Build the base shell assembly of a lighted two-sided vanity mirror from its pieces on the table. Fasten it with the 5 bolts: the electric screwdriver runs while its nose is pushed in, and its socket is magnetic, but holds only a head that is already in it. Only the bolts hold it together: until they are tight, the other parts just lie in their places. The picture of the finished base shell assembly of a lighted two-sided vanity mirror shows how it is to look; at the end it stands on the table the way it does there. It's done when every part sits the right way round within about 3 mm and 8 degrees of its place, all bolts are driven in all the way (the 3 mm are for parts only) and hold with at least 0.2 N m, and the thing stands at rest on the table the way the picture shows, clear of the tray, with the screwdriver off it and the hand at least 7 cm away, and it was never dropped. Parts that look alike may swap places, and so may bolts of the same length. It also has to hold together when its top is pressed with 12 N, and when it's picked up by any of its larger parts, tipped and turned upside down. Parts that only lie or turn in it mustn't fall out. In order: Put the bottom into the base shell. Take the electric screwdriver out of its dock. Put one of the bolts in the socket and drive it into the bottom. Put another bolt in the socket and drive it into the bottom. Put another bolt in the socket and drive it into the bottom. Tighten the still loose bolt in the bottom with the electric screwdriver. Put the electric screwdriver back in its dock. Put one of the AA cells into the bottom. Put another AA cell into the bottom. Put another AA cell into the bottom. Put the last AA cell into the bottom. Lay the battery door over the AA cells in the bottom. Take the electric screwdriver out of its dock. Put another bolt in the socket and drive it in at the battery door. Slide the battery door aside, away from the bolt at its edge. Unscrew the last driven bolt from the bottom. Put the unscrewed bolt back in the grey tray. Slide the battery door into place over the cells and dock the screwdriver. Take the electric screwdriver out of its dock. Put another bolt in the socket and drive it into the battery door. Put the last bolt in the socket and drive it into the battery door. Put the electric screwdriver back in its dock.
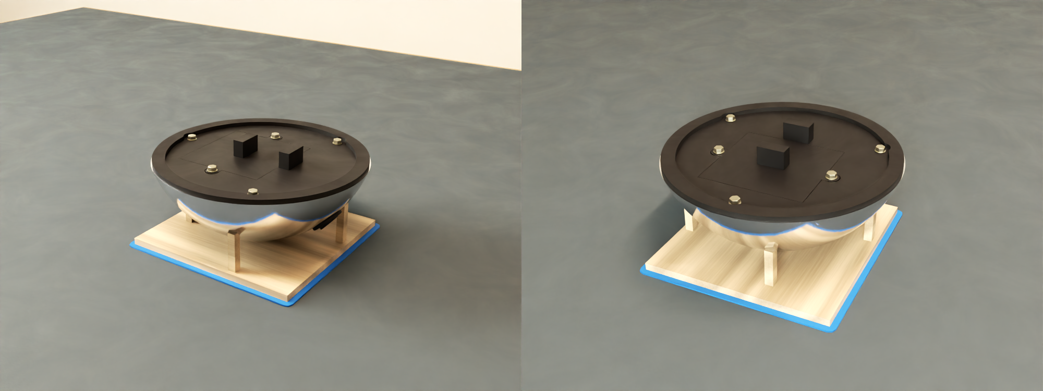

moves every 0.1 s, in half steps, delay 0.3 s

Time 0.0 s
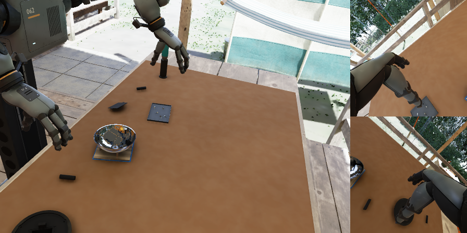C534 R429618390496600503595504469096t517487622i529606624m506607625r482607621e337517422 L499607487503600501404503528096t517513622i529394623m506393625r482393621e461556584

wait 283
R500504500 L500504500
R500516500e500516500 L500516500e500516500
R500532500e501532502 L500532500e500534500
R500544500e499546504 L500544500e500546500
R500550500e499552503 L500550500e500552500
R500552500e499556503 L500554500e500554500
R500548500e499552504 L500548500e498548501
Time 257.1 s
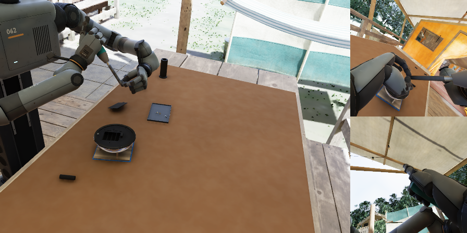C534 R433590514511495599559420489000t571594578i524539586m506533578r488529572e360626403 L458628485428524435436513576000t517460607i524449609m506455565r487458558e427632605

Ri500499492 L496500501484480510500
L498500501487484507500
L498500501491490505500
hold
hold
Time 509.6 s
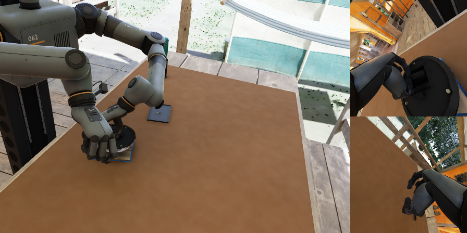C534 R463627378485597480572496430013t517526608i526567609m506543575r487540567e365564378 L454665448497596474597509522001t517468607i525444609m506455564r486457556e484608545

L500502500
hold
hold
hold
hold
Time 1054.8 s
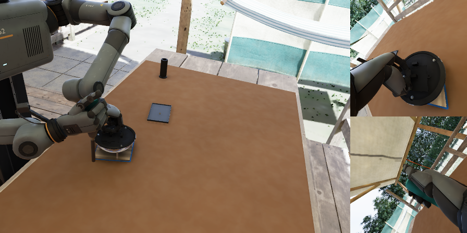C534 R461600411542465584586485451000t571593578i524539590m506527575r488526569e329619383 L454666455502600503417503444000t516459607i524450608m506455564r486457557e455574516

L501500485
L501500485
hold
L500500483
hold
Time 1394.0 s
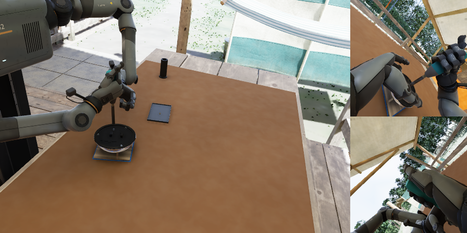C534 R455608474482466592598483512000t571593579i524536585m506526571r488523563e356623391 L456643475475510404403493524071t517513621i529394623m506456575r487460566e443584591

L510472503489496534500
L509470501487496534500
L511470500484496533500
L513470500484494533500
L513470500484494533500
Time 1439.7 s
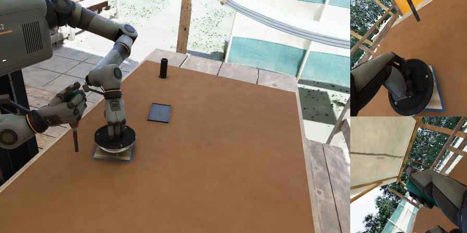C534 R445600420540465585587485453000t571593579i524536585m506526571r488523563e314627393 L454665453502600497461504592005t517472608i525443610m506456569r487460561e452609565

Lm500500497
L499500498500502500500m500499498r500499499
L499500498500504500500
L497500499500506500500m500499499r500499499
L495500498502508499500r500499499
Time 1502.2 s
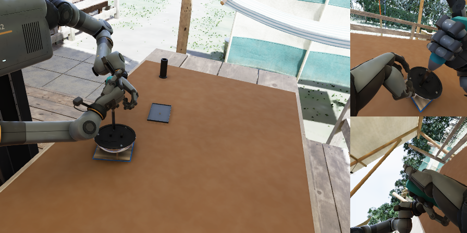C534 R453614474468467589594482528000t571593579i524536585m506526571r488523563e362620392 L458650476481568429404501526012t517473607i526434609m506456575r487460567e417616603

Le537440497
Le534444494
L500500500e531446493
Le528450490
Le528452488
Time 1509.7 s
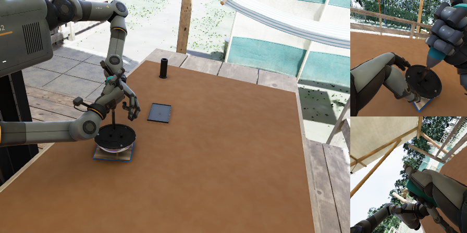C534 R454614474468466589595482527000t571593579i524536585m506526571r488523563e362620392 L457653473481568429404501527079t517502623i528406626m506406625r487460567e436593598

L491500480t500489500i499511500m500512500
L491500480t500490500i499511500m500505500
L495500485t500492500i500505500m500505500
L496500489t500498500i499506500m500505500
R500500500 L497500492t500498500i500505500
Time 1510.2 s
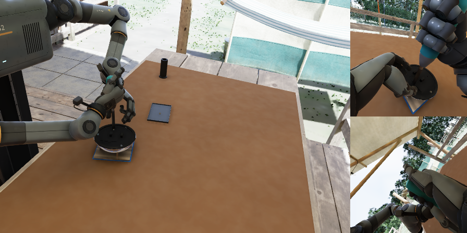C534 R453614475468466588595482527000t571593579i524536585m506526571r488523563e362621392 L455654467481568429404501527044t517483623i526421625m506425625r487460567e439597594

L497498492t500501500i500502500m500501500
R498500501 L497498491t501488498i500506499m500505499r500500498
L495500491t502475493i499512497m500511496r500500497
Lt504466487i499517494m500516493r500500497
L499500498t499507502i500498501m500497501r500500502
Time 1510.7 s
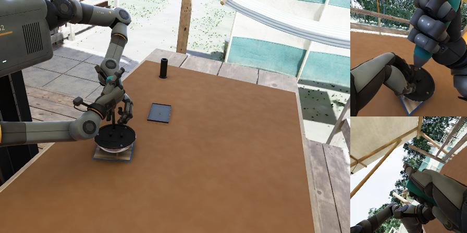C534 R454614475468466588595482527000t571593579i524536585m506526571r488523563e362621392 L454654464481568429404501527029t517477623i526430625m506432625r487460567e440599592

L504498499499500498500t499514504i501492503m500492504
Lt499516504i501491503m500491504r500500502
R500500500499500503500 Lt500508501i500497500m500496501
Lt500501500m500500499
Lt500498500
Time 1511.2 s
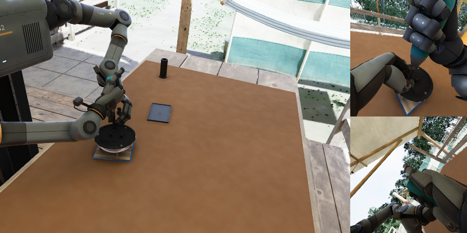C534 R453614475467466588594481528000t571593579i524536585m506526571r488523563e362621392 L454654462481568429404502527016t517469623i525436624m506436624r487460566e441600591

Lm500501500
Lt500497499
R498498501 Lt500493499i500504500m500504500
Lt500494500m500505500
Lt500497500m500505500
Lt500497500i500504500m500505500
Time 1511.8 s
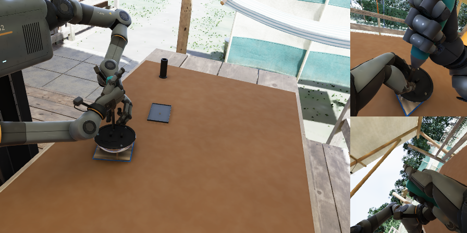C534 R453614475468466588595483528000t571593579i524536585m506526571r488523563e362620392 L454654462481568429404502527024t517473623i525433624m506433625r487460567e441600591

Lt500496500i500504500m500505500
Lt500498500i500504500m500505500
Lt500501500i500504500m500505500
Li500504500m500505500
Li500504500m500505500
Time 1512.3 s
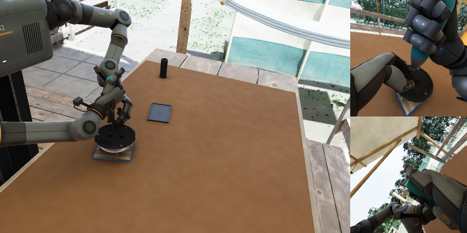C534 R453614475468466588594483528000t571593579i524536585m506526571r488523563e362621392 L454654462481568429404502527011t517468624i525439624m506441625r487460567e441600591

Li500504500m500500499
L498500501i500504500m500499499
Lt500498500i500502500m500502499
Lt501494499i500501499m500505499
Lt501490497i500503498m500506498r500500497
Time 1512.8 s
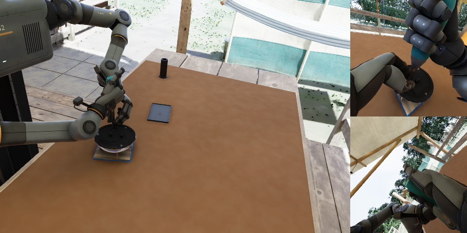C534 R453614475468466588595483528000t571593579i524536585m506526571r488523563e362620392 L454654463482568429404502527008t517470624i524445625m506445625r487460567e441600591

Lt501489497i500504498m500506498
Lr500500497
Lt501490497m500506497r500500497
Lr500500497
Lr500500497
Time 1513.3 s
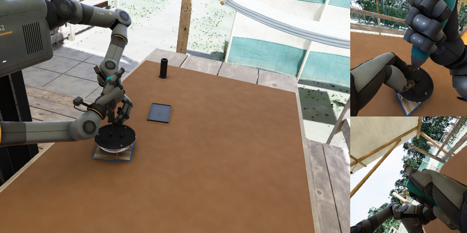C534 R453614475468466588595483528000t571593579i524536585m506526571r488523563e362620392 L454654463482568429404502527005t517468623i524446624m506446625r487460563e441600591

Lm500506498r500500497
hold
Lr500499498
Lr500499498
hold
Lm500506497r500499499
hold
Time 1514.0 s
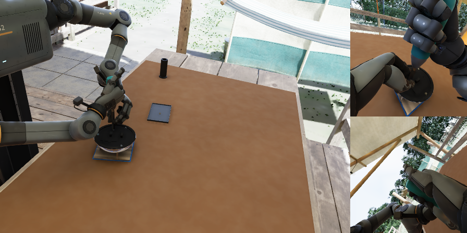C534 R453614475468466588595483528000t571593579i524536585m506526571r488523563e362620392 L454654463482568429404502527005t517467623i524446624m506447625r487459558e441600591

Lr500499499
Lr500499499
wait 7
Lt500490497
hold
hold
hold
Lt501490497
hold
hold
hold
hold
Lm500507497
hold
hold
hold
hold
L500500500500506500500t502490497
R500500500 L500500500500518500500
L501500497500524500500
R500502500 L501498497501526502500
L501498497501528502500
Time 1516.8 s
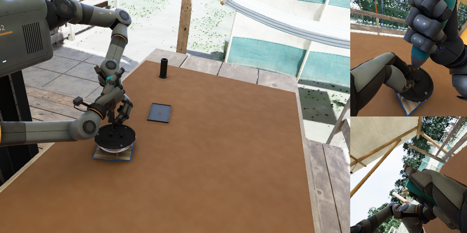C534 R453614475468466588595483528000t571593579i524536585m506526571r488523563e362620392 L454654463477568430406502533004t517467623i524445624m506447625r486457556e441599591

R499504498 L501500497500528500500
L499500498500526500500m500507496
L499500496500526500500
L501500496501526502500
L501500496501528502500
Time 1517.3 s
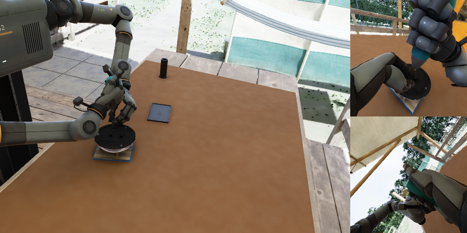C534 R453615475468467589594483528000t571593579i524536585m506526571r488523563e362620392 L454654463462568437415502553005t517467623i524445624m506447625r486457556e443594590

L501500496500528500500t500491498
L499500498500526500500e515492478
L499500498500526500500
L499500496501526502500i500504499
L499500496501526502500
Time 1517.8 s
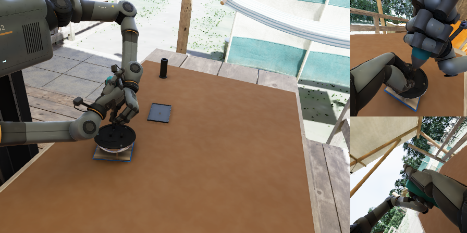C534 R453615475468467589594483528000t571593579i524536585m506526571r488523563e362620392 L454654463447568449432502573005t517467623i524445624m506447624r486457556e448588584

L499502496500526500500t501490497
L499502496500528500500
L499502496500528500500
L499502496500528500500
L497502497502526499500
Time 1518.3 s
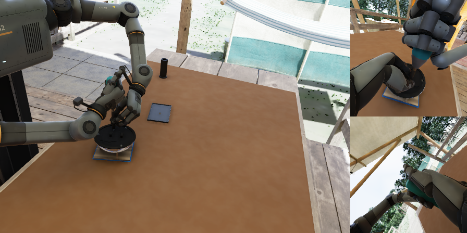C534 R453615475468467589594483528000t571593579i524536585m506526571r488523563e362621392 L454654464436568463451502587005t517467623i524445624m506447624r486457556e452588578

L497502497502526499500
L497502497500528500500
L497502499500522500500
hold
L498500501t500490497
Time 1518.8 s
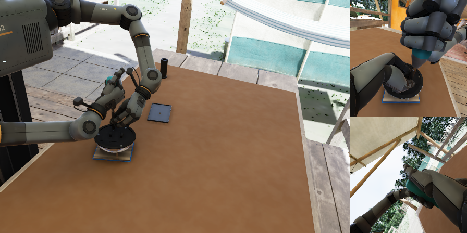C534 R453615475468467589594483528000t571593579i524536585m506526571r488523563e362621392 L455654464429568481475502597004t517467623i524445625m506447624r486457556e456588568

hold
hold
hold
hold
hold
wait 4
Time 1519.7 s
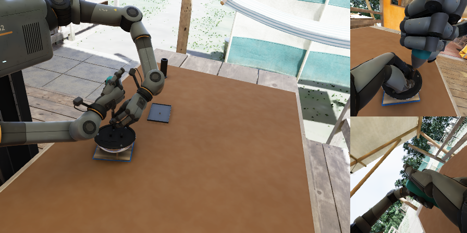C534 R453615475468466589594483528000t571593579i524536585m506526571r488523563e362621392 L455654464428568486482502598004t517467623i524446624m506446624r486457556e457589565

hold
hold
hold
hold
Lt500490497
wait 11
Lt499490497
hold
hold
hold
Lt501491498
hold
hold
Lt502490497
hold
L498502501
L498502501501496502500
L499502503501490502500
L499502503500488500500
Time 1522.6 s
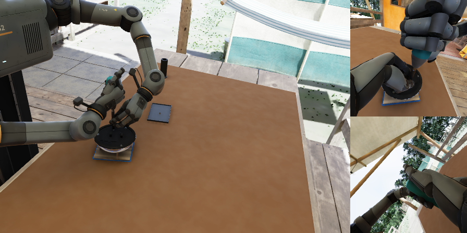C534 R453615475468467589594483528000t571593579i524536585m506526571r488523563e362621392 L455654464428568486482502598004t516467623i524445625m506446624r486457556e457589565

L499502503500488500500
L498502501500488500500t502491497
L498504501500488500500
hold
L498502501
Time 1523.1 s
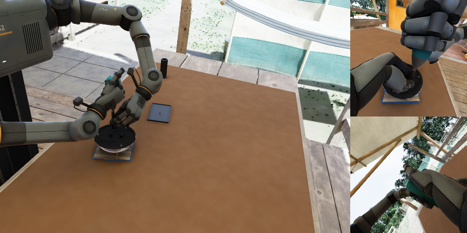C534 R453615475468467589594483528000t571593579i524536585m506526571r488523563e362621392 L455654464429568480475502597004t516467623i524445625m506446624r486457556e456589567

hold
hold
hold
hold
Lt502490498
hold
hold
hold
hold
hold
hold
hold
hold
hold
hold
hold
hold
hold
Lt502490497
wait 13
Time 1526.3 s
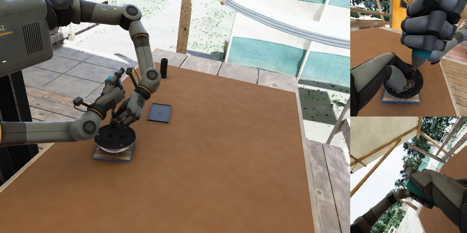C534 R453615475468467589594483528000t571593579i524536585m506526571r488523563e362621392 L455654464430568477471502596004t517467623i524445625m506446624r486457556e456588569

hold
hold
hold
hold
hold
hold
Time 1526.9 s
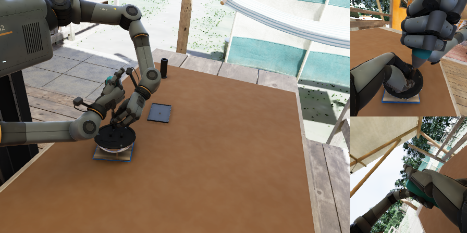C534 R453615475468467589594483528000t571593579i524536585m506526571r488523563e362621392 L455654464430568477471502596004t517467623i524445625m506446624r486457556e456588569

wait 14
R499502498500496500500
R497502497500486500500
R494504496500478500500
R494502496500476500500
R494502494500476500500
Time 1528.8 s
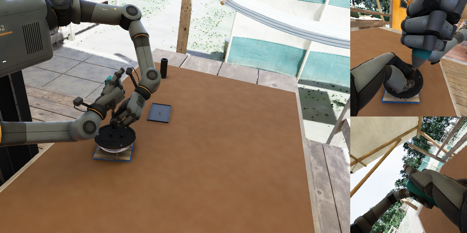C534 R453615475467467588594482529000t571593579i524536585m506526571r488523563e363620392 L455654464430568477471502596004t517467623i524445625m506446624r486457556e456588569

R494502494500476500500
R494502496500476500500 Lt501490497
R494502496500476500500
R494502496500482500500
R497502497500490500500 Lm500507497
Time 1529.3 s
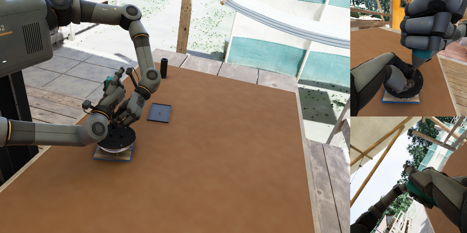C534 R451615474448466578585483550000t571593579i524536585m506526571r488523563e372615394 L455654464430568477471502596004t517467624i524445625m506447624r486457556e456588569

hold
hold
Lt500490497
hold
hold
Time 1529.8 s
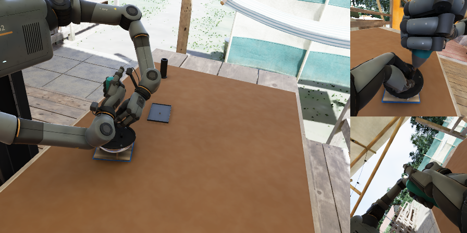C534 R450615473439466572579483558000t571593579i524536585m506526571r488523563e375614395 L455655464430568477471502596004t517467623i524445625m506446624r486457556e456589569

hold
hold
hold
hold
hold
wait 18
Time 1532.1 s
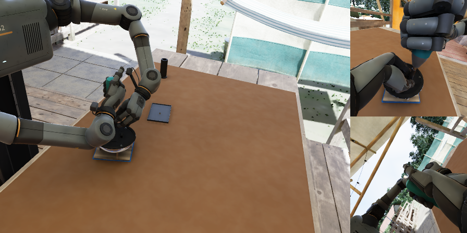C534 R449615473439466572579483558000t571593579i524536585m506526571r488523563e375614395 L455655464430568477471502596004t517467623i524445625m506446624r486457556e456589569

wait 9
R499500498500498500500 Lt500491497
R497500497500490500500
R494500496500480500500
R495500493500476500500
R495500493500474500500
R494500494500474500500
R494500494499474498500
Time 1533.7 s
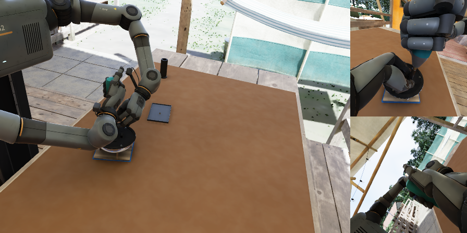C534 R449615472433466566573482566000t571593579i524536585m506526571r488523563e379612398 L455655464430568477471502596005t516467623i524445625m506446624r486457556e456589569

R495500493499474498500
R497500492498476501500
R498498494498484501500
hold
hold
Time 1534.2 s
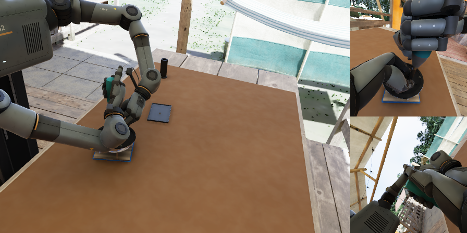C534 R447615470420466550557482580000t571593579i524536585m506526571r488523563e386611404 L455655464430568477471502596004t516467623i524445625m506446624r486457556e456589569

hold
hold
hold
hold
Lt501491498
hold
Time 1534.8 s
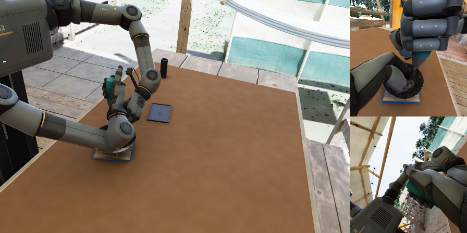C534 R446615470417465544552482584000t571593579i524536585m506526571r488523563e388611407 L455655464430568477471502596004t516467623i524445625m506446624r486457556e456589569

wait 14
Lt502491498
Li500505498
hold
Lt501491497
hold
hold
hold
hold
hold
hold
hold
hold
hold
hold
Lt502487496i499508497m500510495r500500501
Lt503479492i499511495m500513493
hold
Lt503479492m500514493
hold
Li499511496r500500499
